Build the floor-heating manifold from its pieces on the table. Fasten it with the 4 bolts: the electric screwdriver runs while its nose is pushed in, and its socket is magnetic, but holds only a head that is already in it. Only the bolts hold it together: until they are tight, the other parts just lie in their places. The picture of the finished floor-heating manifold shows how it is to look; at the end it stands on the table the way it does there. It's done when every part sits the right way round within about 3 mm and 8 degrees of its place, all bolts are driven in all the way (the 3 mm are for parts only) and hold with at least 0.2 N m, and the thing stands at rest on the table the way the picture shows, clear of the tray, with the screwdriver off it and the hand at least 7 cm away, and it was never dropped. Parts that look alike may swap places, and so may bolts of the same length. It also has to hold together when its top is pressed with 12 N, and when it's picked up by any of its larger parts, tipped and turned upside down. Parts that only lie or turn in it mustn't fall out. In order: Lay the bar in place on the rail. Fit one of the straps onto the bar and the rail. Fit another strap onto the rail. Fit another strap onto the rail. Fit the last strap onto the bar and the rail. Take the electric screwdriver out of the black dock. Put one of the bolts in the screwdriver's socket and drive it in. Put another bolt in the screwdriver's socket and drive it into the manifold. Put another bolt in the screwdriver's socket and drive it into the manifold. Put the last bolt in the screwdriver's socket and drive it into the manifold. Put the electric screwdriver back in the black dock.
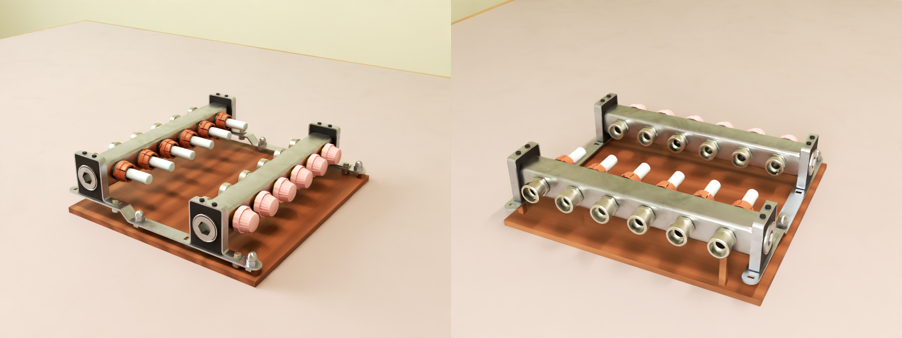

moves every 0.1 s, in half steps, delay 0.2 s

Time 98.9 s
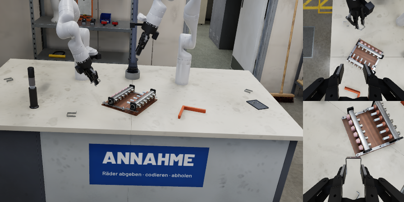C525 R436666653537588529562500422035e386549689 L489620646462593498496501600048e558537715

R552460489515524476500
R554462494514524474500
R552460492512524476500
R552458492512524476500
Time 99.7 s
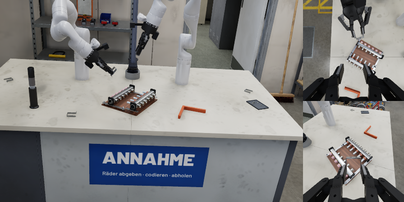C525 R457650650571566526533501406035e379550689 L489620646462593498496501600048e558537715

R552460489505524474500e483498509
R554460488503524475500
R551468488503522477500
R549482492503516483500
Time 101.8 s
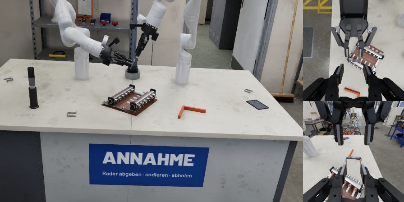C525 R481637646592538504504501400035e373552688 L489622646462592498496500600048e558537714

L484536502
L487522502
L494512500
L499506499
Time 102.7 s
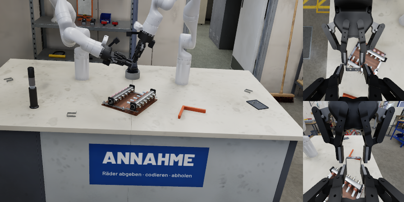C525 R481637646592538504504501400035e373552688 L485631646461592499496500600048e557539711

L500500500500500500490
L500500500500500500490
L500500500500500500490
hold
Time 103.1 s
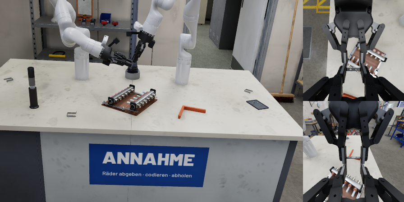C525 R481637646592538504504501400035e373552688 L485631646461592499496500600034e557539711

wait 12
R500500500499500501514
hold
R500500500500500500500
R500500500
hold
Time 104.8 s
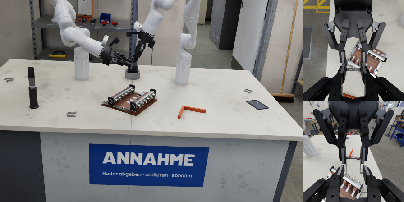C525 R481637646592538504504500400050e374552688 L485631646461592499496500600034e557539711

hold
hold
R493498501
R484494502
R470488499
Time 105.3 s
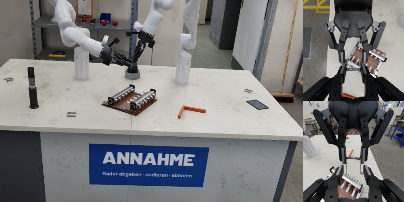C525 R481637646592538504504501400049e373552688 L485631646461592499496500600034e557539711

R460484498
R449482495500502503500
R446484498500502506500
R443486498500506511500 L499502504500504500500
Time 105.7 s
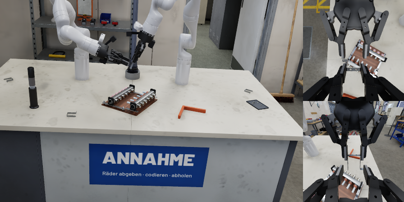C525 R475635646592538504504501400049e371550691 L485631646461592499496500600034e557539711

R441492498500510517500 L499506510500508500500
R439496499500512523500 L499512518500518497500
R439502502502514527500 L499518524500526494500e490504493
R438502506502516530500 L498520531499532493500
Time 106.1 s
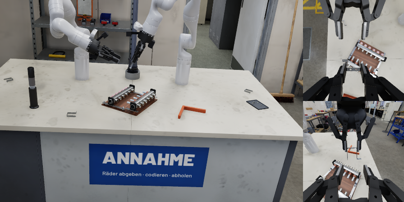C525 R461632645588547498498501400049e372542704 L485632647462592500500500600034e557539711

R436502511503518531500 L498520534499534493500
R435504512503518531500 L498522534499536493500
R437504513503516531500 L496524533499536493500
R439504513505516530500 L495524534499536493500
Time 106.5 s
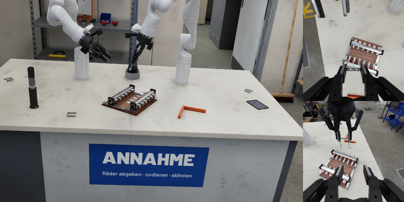C525 R450632647578562490487501401049e377535716 L485635653466594507520500598034e555540709

R441502515507516530500 L496524533499534493500
R442502519509518531500 L498524534499534493500
R441500520509518531500 L498524534497536494500
R442500522509516528500 L498524534497536494500
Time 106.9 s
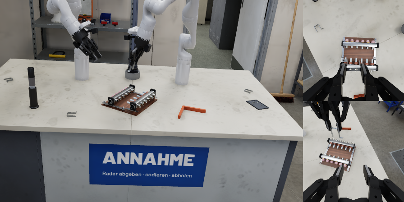C525 R436633650562577485475501403049e385530729 L484640659473595513545500589034e553541707

R439500522510516530500 L499522533497534494500
R441500523510516530500 L500522531494534494500
R442500525512516528500 L499522533494536494500
R444500526514516528500 L498522534496536496500
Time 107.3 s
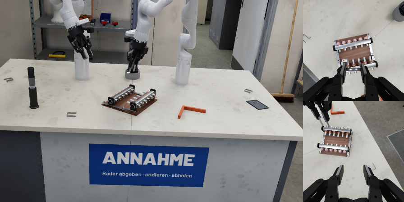C525 R424633654542589483462501407049e390528739 L484645667481597517566500575034e551542705

R444500529514518528500 L500522534496534496500
R444500532514518528500 L499524533494534497500
R445500536516516527500 L498524534493536496500
R451498536517514525500 L499524533494536497500
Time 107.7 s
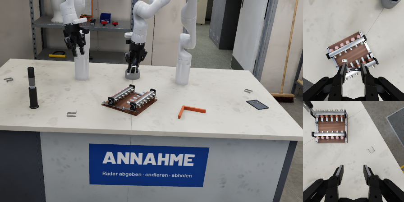C525 R411633660522597488451500413049e393527743 L484650673489598517583500556034e549543705

R455500534514514522500 L498524534494536497500
R469502526512510517500 L498524531493534499500
R480504517509506511500 L496524533493534499500
L499524530493534499500
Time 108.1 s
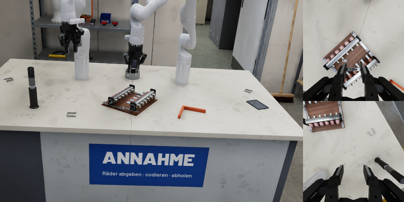C525 R401633668504600497441500419049e394527745 L484655680495599515595500532034e547543706

L499524533493536499500
R501500501 L499524533493536499500
L498522531493536501500
L495522531493534501500
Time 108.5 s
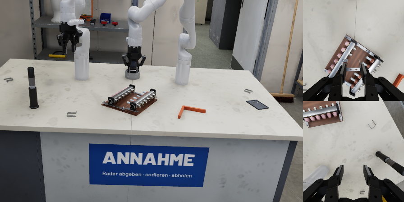C525 R398633670499600500438500421049e394527744 L483661687499599511600500507034e545542707

L498522531493534501500
L498522531493534501500
L498522531494536503500
L496522530494534503500
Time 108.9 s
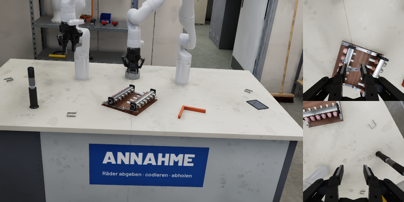C525 R398633670499600500439500421049e394527744 L482666694501600506598500481034e544542708

L498526528496530501500
L497528520496520501500
L497530511497512500500
L501524504
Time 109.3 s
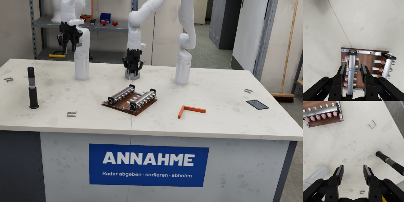C525 R398633670499600500439500421049e394527744 L482671700500600502591500458034e542542709

L501516501
hold
hold
hold
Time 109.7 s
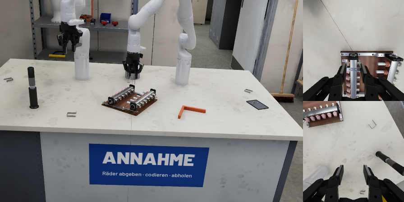C525 R398633670499600500439500421049e394527744 L482676701500600500588500453034e540543707

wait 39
L501502499
L501506499
L500510500
L499512501
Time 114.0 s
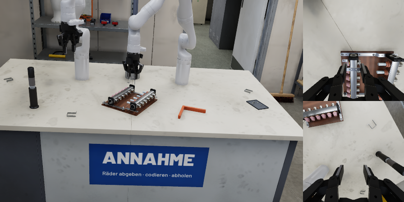C525 R398633670499600500439500421049e394527744 L482676701500600500588500453034e540544707

L500510500
L500508500
hold
hold
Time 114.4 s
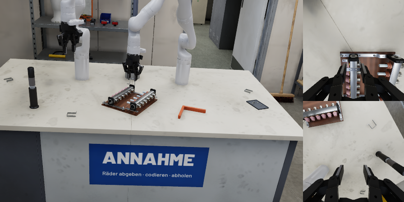C525 R398633670499600500439500421049e394527744 L482678701500600500588500453034e538545706

hold
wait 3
L500502500
L500508500
L500518500
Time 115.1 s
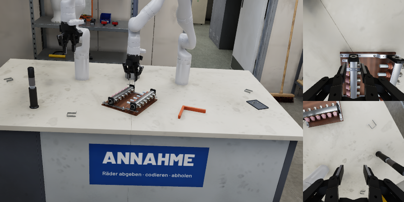C525 R398633670499600500439500421049e394527744 L482679701500600500588500453034e538545706

L501528499
L503532500
L503528500
L501522499
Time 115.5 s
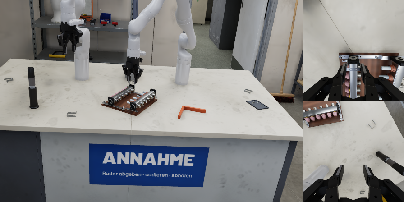C525 R398633670499600500439500421049e394527744 L482683701500600501588500453034e536546704

L501516499e486504500
L500510500
L499506499
L500506500
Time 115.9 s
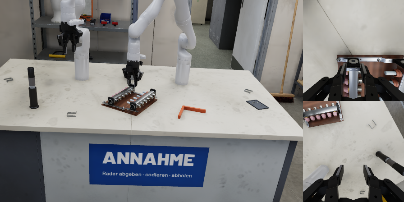C525 R398633670499600500439500421049e394527744 L482687701500600501588500453034e533548703

hold
L501502501
hold
L503502503
hold
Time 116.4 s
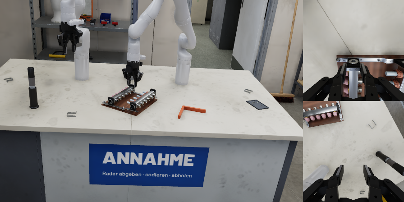C525 R398633670499600500439500421049e394527744 L482688701500600500588500453034e532548703

hold
L501502504
hold
L501502501
hold
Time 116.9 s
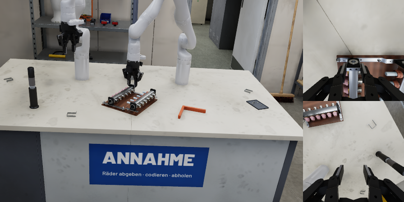C525 R398633670499600500439500421049e394527744 L482688701500600500588500453034e533548703

hold
L500502500
L500504500
L499506501
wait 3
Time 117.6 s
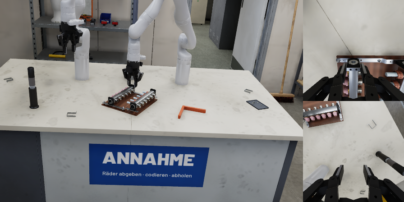C525 R398633670499600500439500421049e394527744 L482689701500600500588500453035e532549703

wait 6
L499502501500500500514
L499502501500500500509
hold
hold
hold
hold
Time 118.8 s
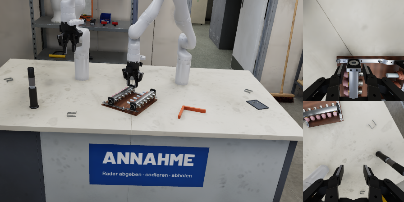C525 R398633670499600500439500421049e394527744 L482689702500600500588500453044e532549703

hold
L501498499
L501494499
L500490500
L499478501
L500466500
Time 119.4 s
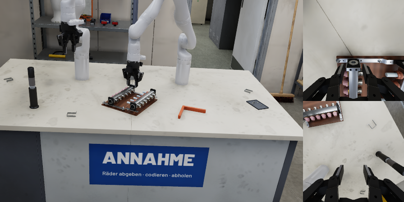C525 R398633670499600500439500421049e394527744 L482688702500600500588500453044e532548703

L500454500
L501450501
L499448501
L499452499
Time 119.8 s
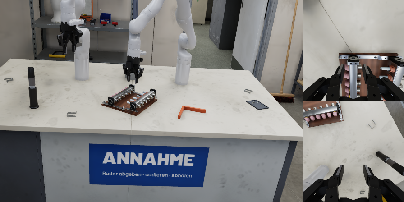C525 R398633670499600500439500421049e394527744 L482680702500600500588500453044e536545706

L499460499
L499474499
L500488500
hold
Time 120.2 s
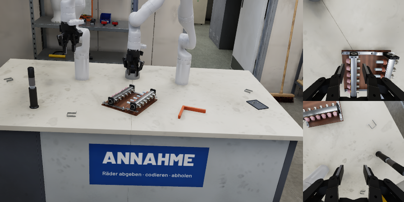C525 R398633670499600500439500421049e394527744 L482671702500600500588500453044e542542710

L500498500
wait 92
R500502497 L501500499
R501508493497498497500 L508498494500496500500
R503516486496494493500 L520496488500488500500
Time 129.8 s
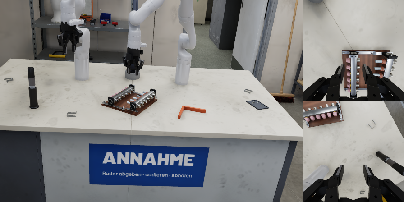C525 R398633670499600500439500421049e394527744 L482670702500600500588500453044e542541710

R505530474493488487500 L537492480500478500500
R505542463490484485500 L553490474500470500500
R505552455487480479500 L563488472500466500500
R504554450487478476500e456510454 L566488472500464500500
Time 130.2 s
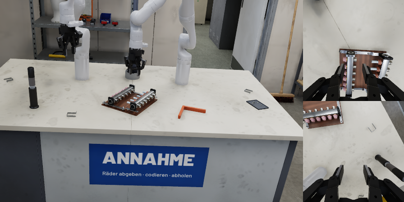C525 R399637667504600498442500418049e393528742 L486669699500600500592500461044e545540712

R504558450487478476500 L569488472500462500500
R508556449486478475500 L570490474501462501500
R511556449487478473500e426528433 L569490472501462501500
R509554448490478473500 L569488472501462499500
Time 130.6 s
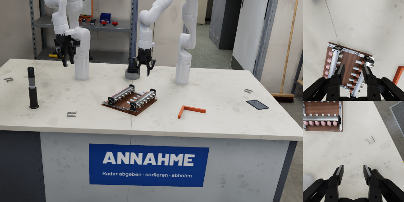C525 R400648657520598491456501410049e385530732 L500667693500600500599500486044e554536718

R506554448491478472500 L569488475501462499500
R508556449491478472500 L569488478500462500500
R508558449491478472500 L569490481500464500500
R511556449494478472500 L569488478500464500500
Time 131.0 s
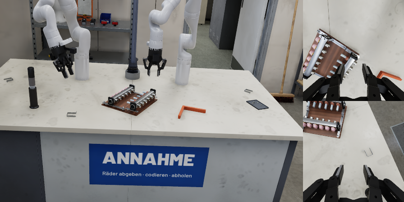C525 R402660646539591489471501404049e369537716 L514664688500600501599500514044e561533724

R506556450497478472500 L569486481500462500500
R506556450497478472500 L568484482500462500500
R505558449497480472500 L569488484501462499500
R508556449498480473500 L572490484501462499500
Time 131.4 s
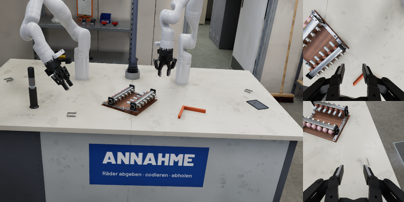C525 R403671636558581494487501401049e350555700 L529661683499600500592501540044e566531730

R508556455500480475500 L572492484500462500500
R508554460500482477500 L571490485500464500500
R504552473501488484500 L573490488500462500500
R501542484500494492500 L572490489499462499500
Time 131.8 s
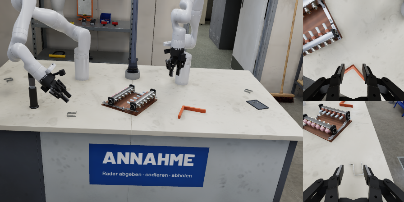C525 R405683625573568502503501400049e337579684 L543659680499600500577500564044e569530735

R501528493 L569490492499464499500
R500516497500500500500 L562488494500468500500
L548492497500478500500
L530496498501488499500
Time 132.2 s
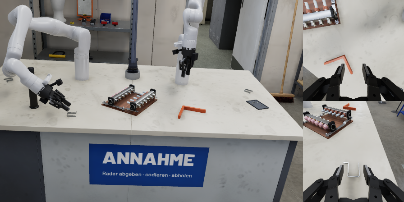C525 R405692621578562507509500400049e335594677 L558657677499600500557500582044e571529739

L513500501501494499500
hold
hold
hold
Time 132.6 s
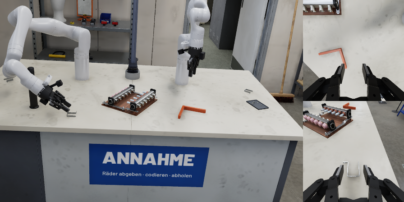C525 R405693621578562507509501400049e335594677 L565656677499600500547500588044e571529739

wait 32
R500502500
R500508500
R500516500
R501524501501500499500
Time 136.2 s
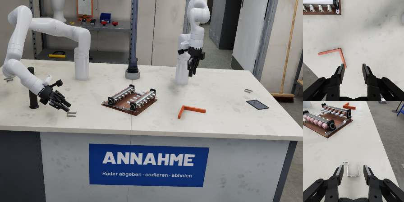C525 R405693621578563507509500400049e335594677 L565656677500600500547500588044e571529739

R501526501
R500526500
R499518499
R499510501
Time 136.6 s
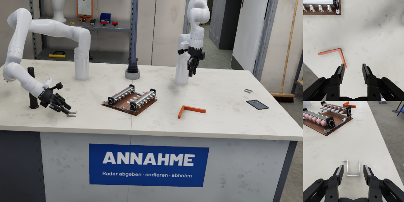C525 R405697622578562508509501400049e334598676 L565656677500600500547500588044e571529739

R500504500
hold
hold
R500500500500498500460
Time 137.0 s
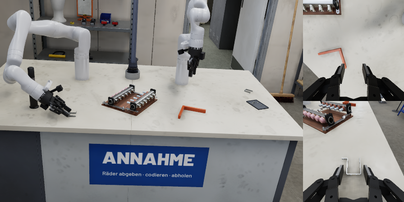C525 R405700622578562508509501400049e334600675 L565656677500600500547500588044e571529739

R500500500500498500460
R500500500500500500460
R500500500500500500465
hold
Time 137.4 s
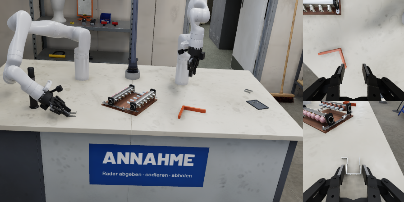C525 R405700621578562508510501400035e334600675 L565656677500600500547500588044e571529739

hold
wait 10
R500498500
R500492500
R500480500
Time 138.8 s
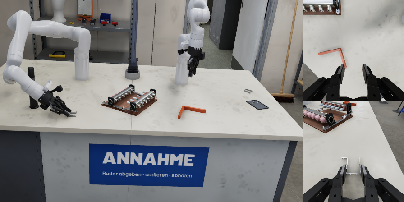C525 R405700621578562508510501400035e334600675 L565656677500600500547500588044e571529739

R497464500
R501454501500500503500
R511450508499498507500
R531452519497492511500
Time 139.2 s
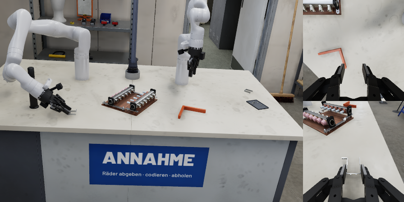C525 R405696622578562508510501400035e334597676 L565656677500600500547500588044e571529739

R550454532497486520500
R566456542496482527500e585400505
R576460549493480530500
R577466550492480531500
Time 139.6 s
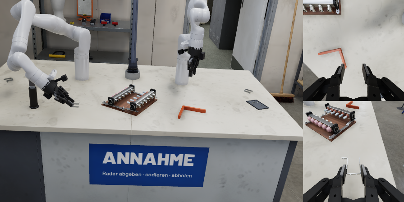C525 R410686625572568511515501401034e341584678 L565656677500600500547500588044e571529739

R580470550492480531500
R580470550490480533500
R577472550489480531500
R577474550488480530500
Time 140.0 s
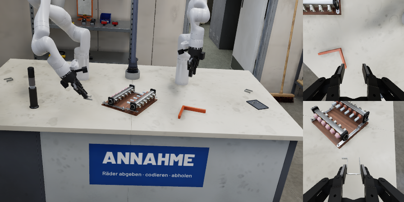C525 R427678635554583516528500404035e362564680 L565656677500600501547500588044e571529739

R576478549486480531500
R576482549485480530500
R578484549483480528500
R577484550483480528500
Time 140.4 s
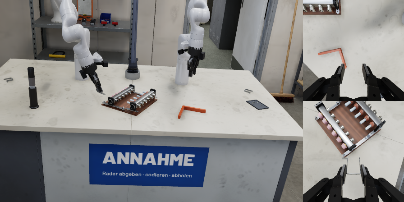C525 R443673645531594515542500409035e385551687 L565656677500600501547500588044e571529739

R578484549482480527500
R578486546482480527500
R580490544481480526500
R581492546479478527500
